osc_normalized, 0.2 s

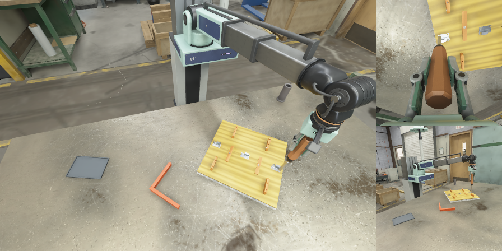R 839 92 189, 1 0 -100, -77 -63 -1, 27. Base. Camera 1029 -334 670, -61 16 -77, 26 96 -1

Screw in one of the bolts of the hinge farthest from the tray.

[-0.004, -0.013, -0.014, 0.000, 0.000, 0.000, 0.80, 0.000, 0.000, 0.000]
